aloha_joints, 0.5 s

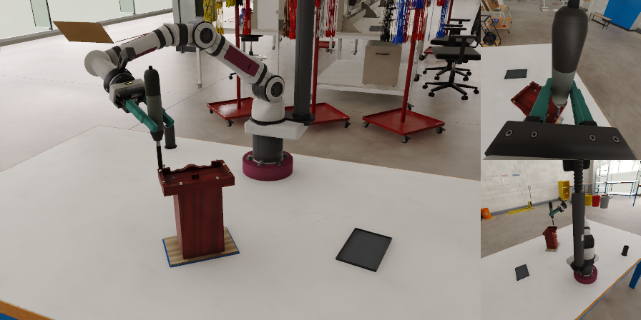R joints 30 47 58 27 114 35, 523 -54 335, 32 86 -41, 94 -35 0, 32. Camera 1274 463 649, -83 -37 -41, -40 92 -2
[0.532, 0.813, 1.007, 0.465, 1.989, 0.614, 0.40]

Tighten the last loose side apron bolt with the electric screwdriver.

[0.547, 0.810, 1.023, 0.446, 2.008, 0.585, 0.00]
